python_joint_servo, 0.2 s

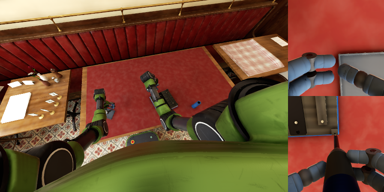R joints -11 10 91 -39 -97 -100, 536 -196 934, -1 3 -100, -26 97 3, 18, tips 0 -17 127, 12 21 131, -12 16 130. L joints 5 17 59 -10 -111 -51, 473 221 807, -10 -36 -93, -79 59 -15, 3, tips 0 11 130, 12 -9 131, -12 -9 130. Torso joints 752. Base. Camera 96 -14 1737, 43 -10 -90, -23 -97 0
right.servo_j([-0.196, 0.174, 1.591, -0.672, -1.686, -1.744])
right.gripper.move(0.018)
right.move_thumb(0.000, -0.017, 0.127)
right.move_index(0.012, 0.021, 0.131)
right.move_middle(-0.012, 0.016, 0.130)
left.servo_j([0.081, 0.298, 1.025, -0.169, -1.933, -0.885])
left.gripper.move(0.003)
left.move_thumb(0.000, 0.011, 0.130)
left.move_index(0.012, -0.009, 0.131)
left.move_middle(-0.012, -0.009, 0.130)
torso.move(0.752)
base.move(0.000, 0.000, 0.000)

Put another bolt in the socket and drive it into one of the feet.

right.servo_j([-0.197, 0.174, 1.592, -0.675, -1.686, -1.743])
right.gripper.move(0.003)
right.move_thumb(0.000, -0.004, 0.120)
right.move_index(0.012, 0.007, 0.125)
right.move_middle(-0.012, 0.005, 0.122)
left.servo_j([0.045, 0.248, 1.107, -0.443, -1.787, -1.179])
left.move_middle(-0.012, -0.009, 0.131)
